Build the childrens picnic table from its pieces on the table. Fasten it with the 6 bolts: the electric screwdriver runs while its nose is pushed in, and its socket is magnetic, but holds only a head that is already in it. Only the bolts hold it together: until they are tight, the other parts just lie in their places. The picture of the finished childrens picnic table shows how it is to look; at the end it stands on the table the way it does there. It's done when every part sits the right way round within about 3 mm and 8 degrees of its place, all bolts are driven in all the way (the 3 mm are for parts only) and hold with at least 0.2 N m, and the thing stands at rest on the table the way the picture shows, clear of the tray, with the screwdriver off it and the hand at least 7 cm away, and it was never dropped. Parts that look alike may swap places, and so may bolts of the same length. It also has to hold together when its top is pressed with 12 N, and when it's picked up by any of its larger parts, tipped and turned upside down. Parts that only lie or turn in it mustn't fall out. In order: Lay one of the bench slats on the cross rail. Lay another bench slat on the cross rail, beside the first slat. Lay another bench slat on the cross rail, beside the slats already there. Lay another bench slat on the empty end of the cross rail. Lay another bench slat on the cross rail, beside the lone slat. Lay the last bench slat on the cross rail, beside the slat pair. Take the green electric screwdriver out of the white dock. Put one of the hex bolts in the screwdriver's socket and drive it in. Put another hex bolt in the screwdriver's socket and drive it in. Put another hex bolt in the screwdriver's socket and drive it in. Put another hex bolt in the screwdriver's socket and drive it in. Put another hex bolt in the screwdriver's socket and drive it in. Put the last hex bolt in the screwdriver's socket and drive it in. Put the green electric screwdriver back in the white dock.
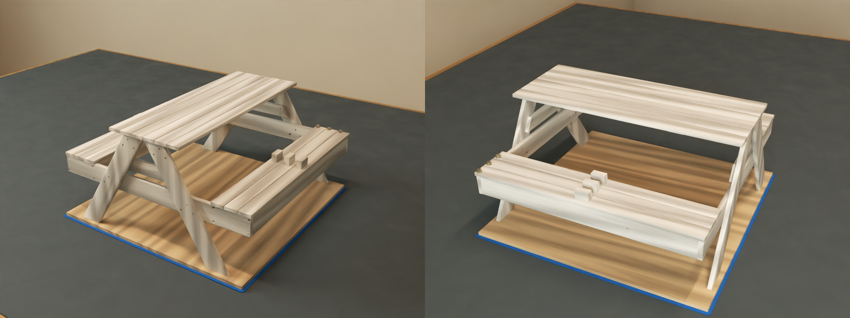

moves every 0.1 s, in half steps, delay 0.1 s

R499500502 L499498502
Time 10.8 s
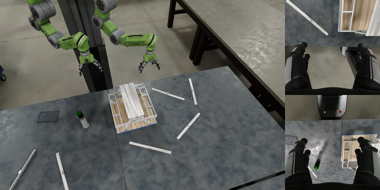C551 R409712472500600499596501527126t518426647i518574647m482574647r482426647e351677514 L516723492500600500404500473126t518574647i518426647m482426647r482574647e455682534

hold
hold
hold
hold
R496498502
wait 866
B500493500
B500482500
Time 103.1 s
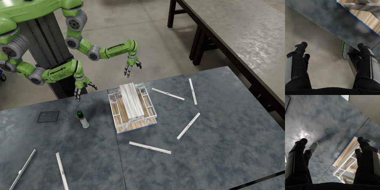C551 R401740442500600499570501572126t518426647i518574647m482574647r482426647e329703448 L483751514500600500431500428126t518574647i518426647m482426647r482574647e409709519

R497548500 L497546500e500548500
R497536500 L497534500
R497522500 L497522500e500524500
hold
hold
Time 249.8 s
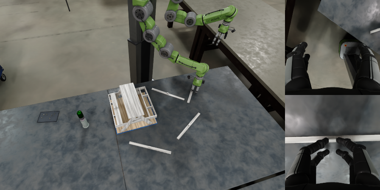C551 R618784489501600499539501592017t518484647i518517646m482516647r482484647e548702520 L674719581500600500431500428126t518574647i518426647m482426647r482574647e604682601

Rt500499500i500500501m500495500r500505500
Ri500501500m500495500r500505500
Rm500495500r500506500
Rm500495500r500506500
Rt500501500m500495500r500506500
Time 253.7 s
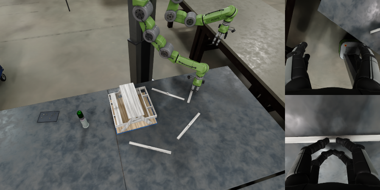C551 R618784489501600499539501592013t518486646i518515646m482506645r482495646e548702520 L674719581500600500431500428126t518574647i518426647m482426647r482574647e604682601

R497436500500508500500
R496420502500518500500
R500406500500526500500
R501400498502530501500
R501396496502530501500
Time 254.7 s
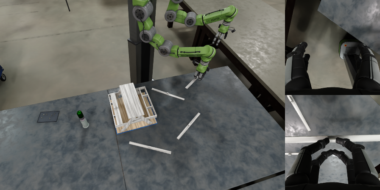C551 R615742487501600499570501572013t518486646i518515646m482506645r482495646e546696519 L674719581500600500431500428126t518574647i518426647m482426647r482574647e604682601

R421466446500530503500
R414484441500530503500
R414494438502530501500e454492488
R414496435502530501500
R412496437499530502500
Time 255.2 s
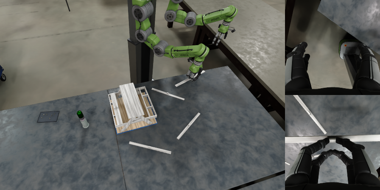C551 R597734474500600499586500551012t518486646i518515646m482506645r482495646e536695516 L674719581500600500431500428126t518574647i518426647m482426647r482574647e604682601

R410500440499532502500e460492490
R413500440499532502500
R411500439500530503500
R412502441500528503500
R414498441500530500500
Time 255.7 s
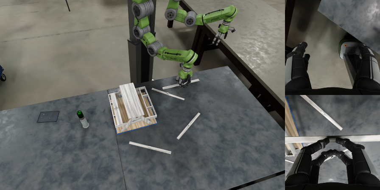C551 R575734458500600499597501526012t518486646i518515646m482506645r482495646e525693513 L674719581500600500431500428126t518574647i518426647m482426647r482574647e604681601

R415500444500530500500
R415500444499530502500t500511495
R415498444499530502500
R414498445499530502500i500484494
R410498450499530502500
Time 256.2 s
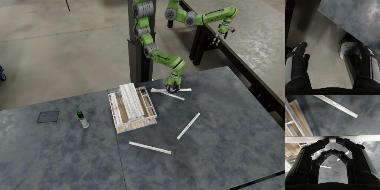C551 R553734443500600500600500500012t518486646i518515646m482506645r482495646e519694508 L674719581500600500431500428126t518574647i518426647m482426647r482574647e604681601

R406498459499530502500
R402496467499530502500
R401496476499530502500
R398498483500530500500
R395498487500530500500
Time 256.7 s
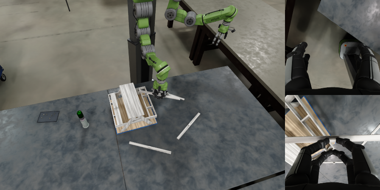C551 R529734432499600500596501473012t518486646i518515646m482506645r482495646e511694504 L674719581500600500431500428126t518574647i518426647m482426647r482574647e604681601

R396498489499530502500
R396498492499530502500
R399500495499530502500
R400498493499530502500
R399498492499530502500
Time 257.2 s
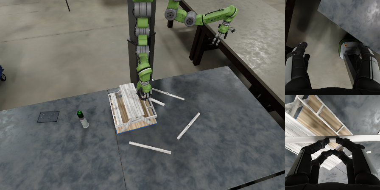C551 R503734429500600500586500448012t518486646i518515646m482506645r482495646e502694503 L674719581500600500431500428126t518574647i518426647m482426647r482574647e604681601

R394500491500530500500
R394500491500528500500
R397502491502528501500
R398500489500530503500
R398496489499530502500
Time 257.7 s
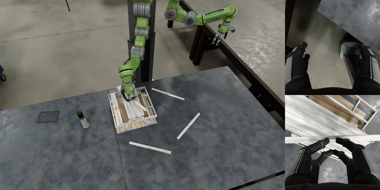C551 R476734427500600500570500428012t518487646i518515646m482506645r482495646e493693499 L674719581500600500431500428126t518574647i518426647m482426647r482574647e604681601

R398496489499530502500
R397498491499530502500
R399508492499530502500
R404522491499530502500
R426546492499528502500i500483493
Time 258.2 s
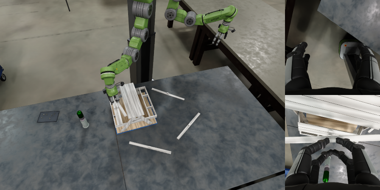C551 R450735423500600501548501412012t518487646i518515646m482506645r482495646e481690491 L674719581500600500431500428126t518574647i518426647m482426647r482574647e604681601

R453568492499528502500t500510496
R480572497497520500500e493526500
R496560499496512502500
R503538502
hold
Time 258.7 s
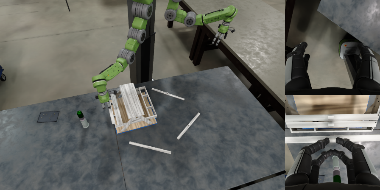C551 R439750421500600501529501404012t518486646i518515646m482506645r482495646e475692489 L674719581500600500431500428126t518574647i518426647m482426647r482574647e604682601

R502502504500500500500
hold
hold
hold
hold
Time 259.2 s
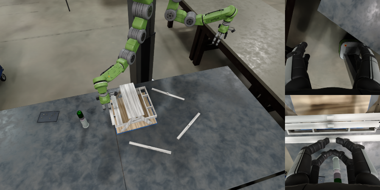C551 R439752421499600501528501404012t518486646i518515646m482506645r482495646e476693489 L674718581500600500431500428126t518574647i518426647m482426647r482574647e604682601

hold
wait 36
R501500506
R504508508
R509514512499500502500
R513516510
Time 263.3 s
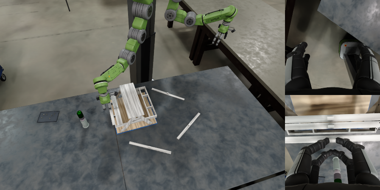C551 R439752422499600500529501404012t518486646i518515646m482506645r482495646e476694490 L674718581500600500431500428126t518574647i518426647m482426647r482574647e604682601

R513516510
R510518507
R505518506499500502500
R504514505
R502510507
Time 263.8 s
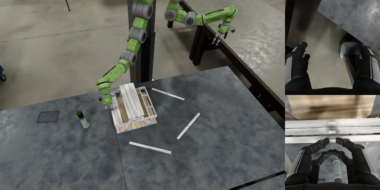C551 R442757423498600500529500404012t518486646i518515646m482506645r482495646e478697492 L674718581500600500431500428126t518574647i518426647m482426647r482574647e604682601

R502506507
hold
R500502503
hold
R500502503
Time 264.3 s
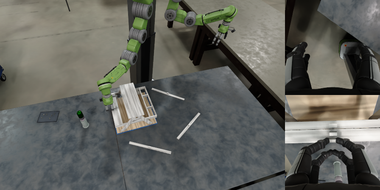C551 R442759424498600500529500404012t518486646i518515646m482506645r482495646e479698493 L674718581500600500431500428126t518574647i518426647m482426647r482574647e604682601

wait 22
R502500501
R500498500
R501498498
R500500500
R499500502
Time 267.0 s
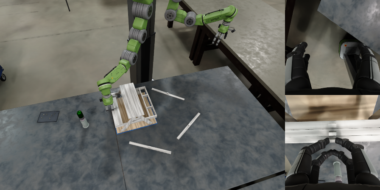C551 R442759423498600500529500404009t518487646i518513645m482505645r482496645e479697493 L674718581500600500431500428126t518574647i518426647m482426647r482574647e604682601

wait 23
Rt500508497i500488495m500489495r500511495
Rt500503499i500495498m500496498r500504498
Rt500499500i500501500m500501500r500499500
Ri500501500m500501500r500499500
Rt500498500i500502500m500502500r500498500
Rt500497500i500502500m500502500r500498500
Rt500496500i500503500m500503500r500497500
Rm500502500r500498500
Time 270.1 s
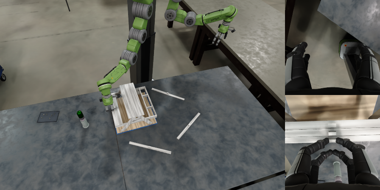C551 R442759423498600500529500404014t519485646i518515646m482508645r482493646e478697493 L674719581500600500431500428126t518574647i518426647m482426647r482574647e604682601

Rt500497500i500503500
R499498504t500497501i500503500m500501500r500499500
R500496503t500496501i500504500m500503500r500497500
R500492503t500495501i500504501m500508501r500491501
R500490503t500495501m500509501r500490501
R500484503i500502501m500509501r500490501
